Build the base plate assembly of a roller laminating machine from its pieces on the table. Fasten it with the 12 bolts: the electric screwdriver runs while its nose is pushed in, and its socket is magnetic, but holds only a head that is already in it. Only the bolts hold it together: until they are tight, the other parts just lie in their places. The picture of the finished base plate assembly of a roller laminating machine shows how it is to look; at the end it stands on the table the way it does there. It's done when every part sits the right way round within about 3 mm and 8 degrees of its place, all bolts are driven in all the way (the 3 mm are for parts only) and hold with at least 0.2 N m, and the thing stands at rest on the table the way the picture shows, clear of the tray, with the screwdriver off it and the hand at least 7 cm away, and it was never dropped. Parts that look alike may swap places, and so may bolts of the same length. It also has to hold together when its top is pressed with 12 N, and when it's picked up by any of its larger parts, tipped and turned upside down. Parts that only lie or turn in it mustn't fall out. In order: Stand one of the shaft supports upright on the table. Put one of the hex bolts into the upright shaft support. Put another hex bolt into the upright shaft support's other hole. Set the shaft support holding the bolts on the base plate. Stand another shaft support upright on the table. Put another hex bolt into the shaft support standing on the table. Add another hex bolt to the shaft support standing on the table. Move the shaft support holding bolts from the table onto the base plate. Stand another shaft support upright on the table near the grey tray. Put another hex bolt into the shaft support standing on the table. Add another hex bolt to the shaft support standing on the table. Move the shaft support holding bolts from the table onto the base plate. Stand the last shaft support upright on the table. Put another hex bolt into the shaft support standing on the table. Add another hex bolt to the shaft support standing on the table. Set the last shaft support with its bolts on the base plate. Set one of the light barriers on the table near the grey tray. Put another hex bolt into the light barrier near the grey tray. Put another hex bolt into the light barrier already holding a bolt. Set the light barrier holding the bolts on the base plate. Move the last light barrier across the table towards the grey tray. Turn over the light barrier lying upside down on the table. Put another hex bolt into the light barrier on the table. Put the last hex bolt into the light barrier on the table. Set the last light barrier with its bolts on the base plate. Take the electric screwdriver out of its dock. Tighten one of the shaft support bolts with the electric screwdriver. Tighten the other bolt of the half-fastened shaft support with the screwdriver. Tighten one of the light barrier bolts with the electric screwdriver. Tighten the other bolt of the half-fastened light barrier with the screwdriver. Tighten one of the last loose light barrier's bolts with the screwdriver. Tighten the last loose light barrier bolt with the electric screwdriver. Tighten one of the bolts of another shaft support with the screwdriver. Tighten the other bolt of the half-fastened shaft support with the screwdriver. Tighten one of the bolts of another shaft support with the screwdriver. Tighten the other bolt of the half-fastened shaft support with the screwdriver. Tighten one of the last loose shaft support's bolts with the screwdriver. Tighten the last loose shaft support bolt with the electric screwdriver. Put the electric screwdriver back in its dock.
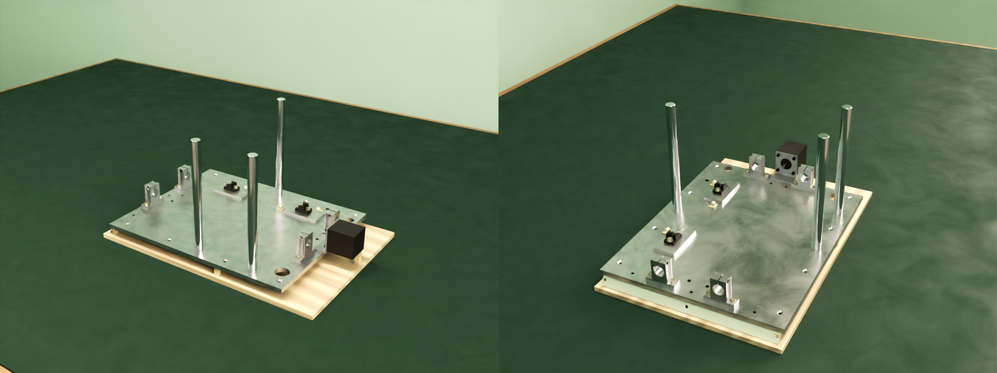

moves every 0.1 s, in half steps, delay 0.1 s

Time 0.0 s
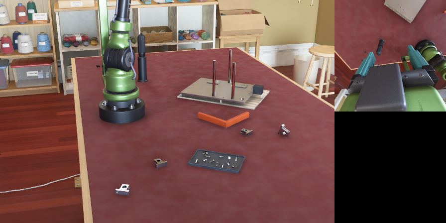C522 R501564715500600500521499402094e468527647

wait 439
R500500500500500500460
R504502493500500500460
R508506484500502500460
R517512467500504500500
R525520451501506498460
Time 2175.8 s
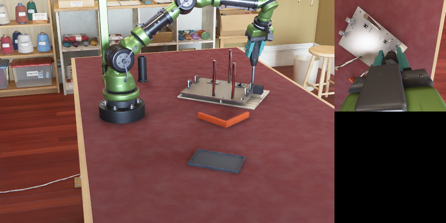C522 R587615684487592536593499536037e518558655

hold
R502506501
R502502501
R500496500
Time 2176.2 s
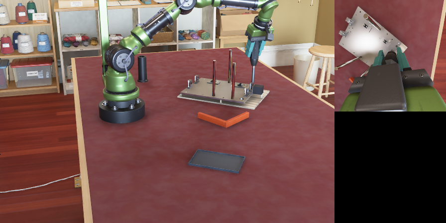C522 R587614684486592536593500536037e518559655

R500490500
R500480500
R501464498
R499456494500496500500
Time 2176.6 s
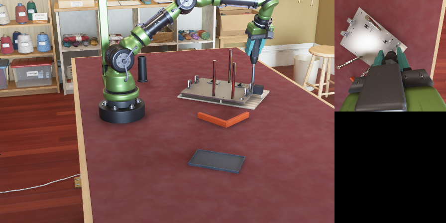C522 R587609684486592536593500536037e518558654

R494456488500492500500
R486460476498482499500
R479468465498472499500
R473484454500464500500
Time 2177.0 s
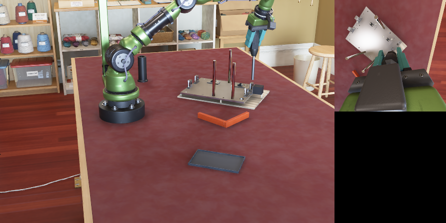C522 R584602678481593533586499551037e518556650

R468500448500460500500
R470510452500462500500
R475516464500470503500
R485514477500480503500
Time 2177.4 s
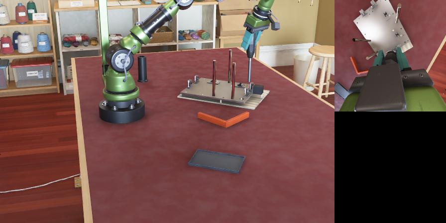C522 R578605669473592528571500570037e516553648

R493510489
hold
R498500499
hold
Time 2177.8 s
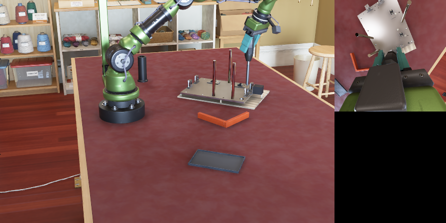C522 R578606668472592527570500572037e516553648

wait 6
R500498500500498500500
hold
hold
hold
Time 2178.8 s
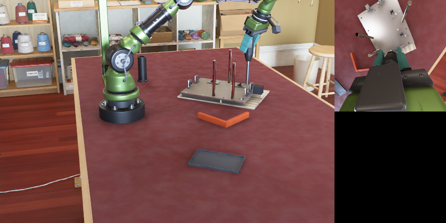C522 R577606668472592527569500572037e516553648

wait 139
R500500497
R499500494
R500500490
R500500487
R499502489
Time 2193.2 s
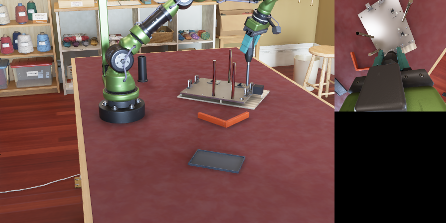C522 R577606666472592527569500572037e516553648

R499504494
R500506500
R500506500
hold
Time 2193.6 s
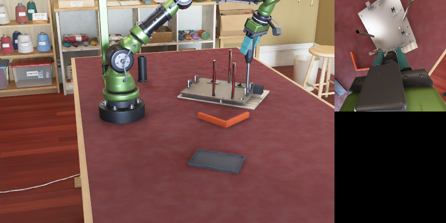C522 R577607665472592527569500572037e516553648

hold
hold
hold
hold
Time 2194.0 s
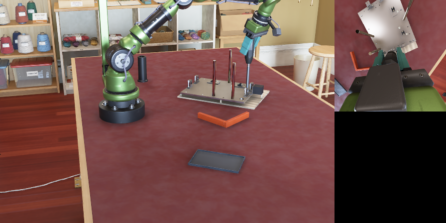C522 R577607665472592527569500572037e516553648

hold
hold
hold
hold
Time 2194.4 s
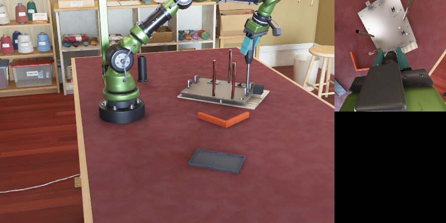C522 R577607665472592527569500572037e516553648

hold
hold
hold
hold
hold
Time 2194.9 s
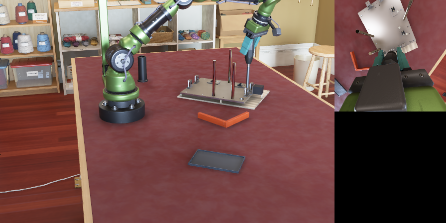C522 R577607665472592527569500572037e516553648

hold
hold
hold
hold
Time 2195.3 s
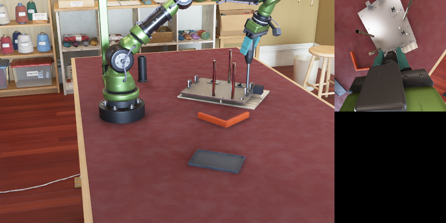C522 R577607665472592527569500572037e516553648

hold
hold
hold
hold
R500498500
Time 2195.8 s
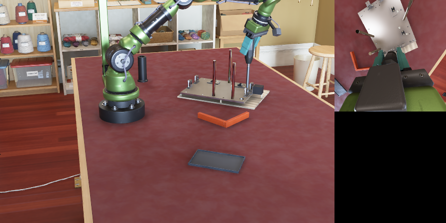C522 R577607665472592527569500572037e516553648

R500494500
R502490504
R502490510
R504496511
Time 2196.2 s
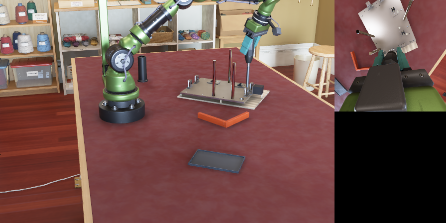C522 R578606666472592527569500572037e516553648

R505500509
R503508505
R502516501
R500520500
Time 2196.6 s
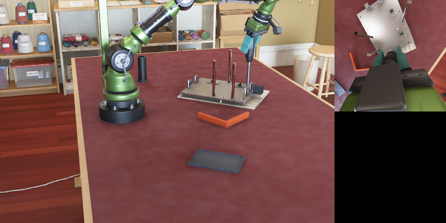C522 R578608668472592527569500572037e517554649

R500518500
R500512500
R498506499
R498502499
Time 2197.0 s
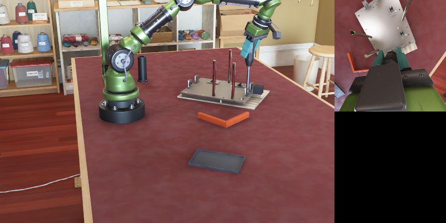C522 R578611668472592527569500572037e517555649

R500502500
R500502500
hold
R498500499
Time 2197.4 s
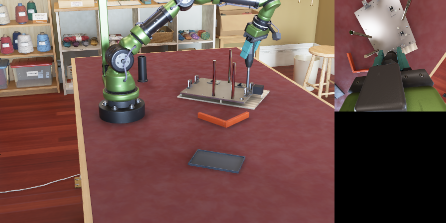C522 R578612668472592527569500572037e517554650

hold
R501500498
hold
hold
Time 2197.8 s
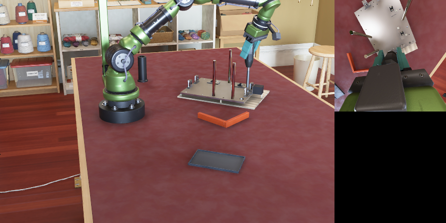C522 R578612667472592527569500572037e517555649

hold
hold
R501500498
hold
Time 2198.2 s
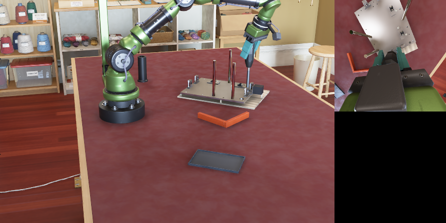C522 R578612667472592527569500572037e517555649

R500500497
hold
hold
hold
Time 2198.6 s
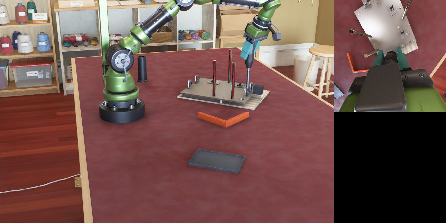C522 R578612667472592527569500572037e517555649

R500500500
hold
hold
R499502502
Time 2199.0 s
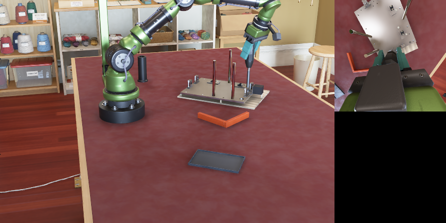C522 R578612667472592527569500572037e517555649

hold
hold
hold
hold
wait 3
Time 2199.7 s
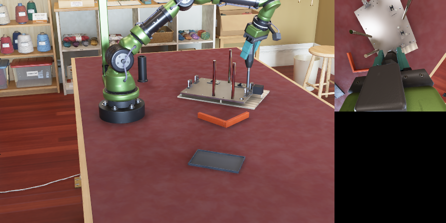C522 R578612667472592527569500572037e517554650

hold
hold
hold
hold
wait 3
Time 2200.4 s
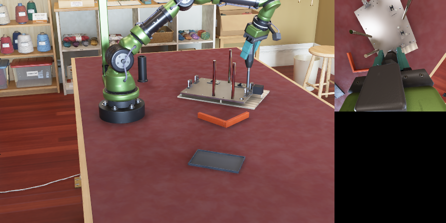C522 R578612667472592527569500572037e517554650

hold
hold
hold
hold
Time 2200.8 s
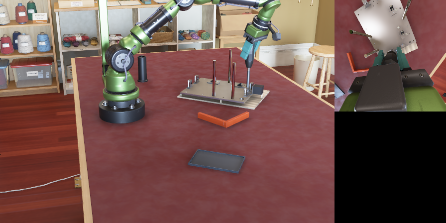C522 R578612667472592527569500572037e517554650

hold
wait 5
R500498500
R502496501500502500500
R502494501500514500500
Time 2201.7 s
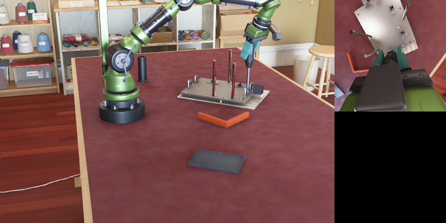C522 R578612667472592527569500572037e517555650

R503494503501528498500
R503496503501536498500
R503498503500536500500
R503498503500536500500
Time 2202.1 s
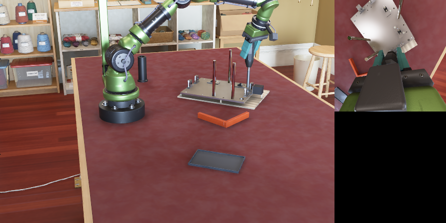C522 R579612668478592532582500557037e513551650

R505498504500536500500
R502498504500526500500
hold
hold
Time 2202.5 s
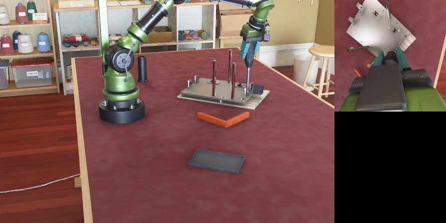C522 R579612668486592536593500537037e510548651

R498500499
hold
R501498498
R503498500
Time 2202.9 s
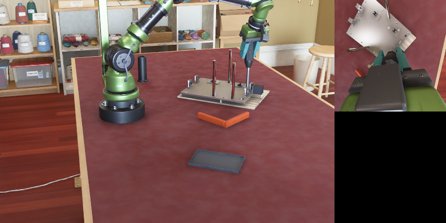C522 R579612668486592536593500538037e510548651

hold
R500500503
hold
hold
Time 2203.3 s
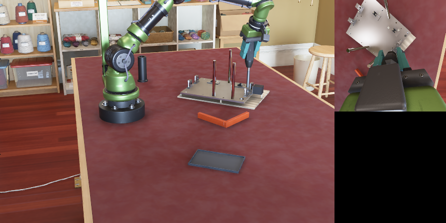C522 R579612668486592536593500538037e510548651

R501498498
hold
R500498497
R500498497
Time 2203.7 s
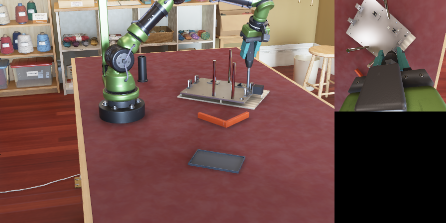C522 R579612668486592536593500538037e511549651

hold
R501500498
R501500498
hold
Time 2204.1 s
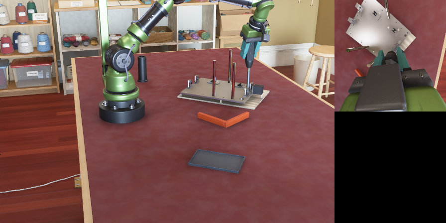C522 R579612668486592536593500538037e511549651

hold
hold
R500500500
hold
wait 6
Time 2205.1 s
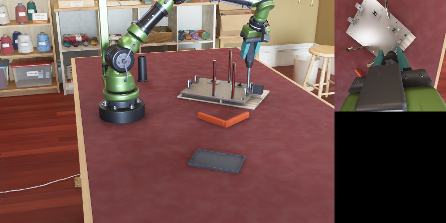C522 R579612668486592536593500538037e511549651

hold
hold
hold
hold
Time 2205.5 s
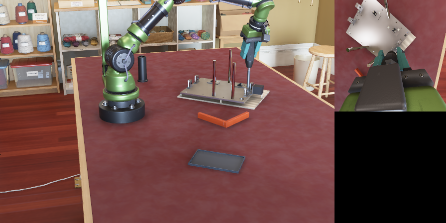C522 R579612668486592536593500538037e511549651

hold
hold
hold
hold
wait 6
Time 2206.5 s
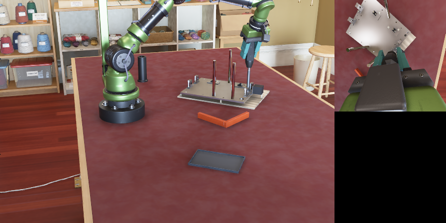C522 R579612668486592536593500538037e511549651

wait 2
R499498502
R499496502500498500500
R500494500500486500500
R498496499500472500500
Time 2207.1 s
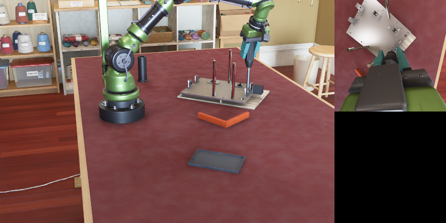C522 R579612668484592535591500542037e511549651

R498498499500464500500
R500498497500462500500
R498498496500464500500
R498498496501466498500
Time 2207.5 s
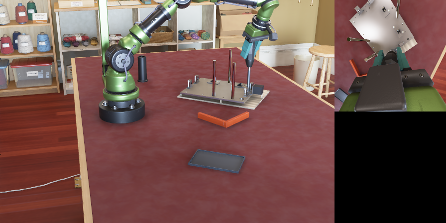C522 R579612667475592530577500564037e516553649

R498500499501476498500
hold
R498502499
hold
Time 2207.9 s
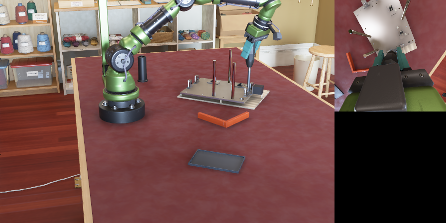C522 R579612667472592527569499572037e517555649

hold
R501498498
hold
R503500500
